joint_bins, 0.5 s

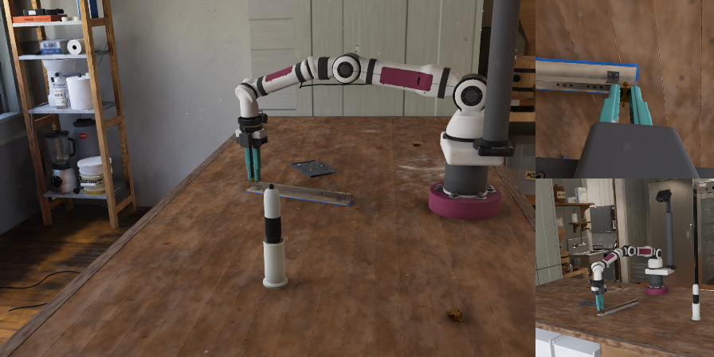R joints 8 73 36 -26 85 -104, 561 -90 42, -1 -2 -100, 95 -31 0, 11. Camera 206 1356 516, 20 -93 -31, -98 -20 -4

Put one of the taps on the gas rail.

129 128 128 133 128 122 23
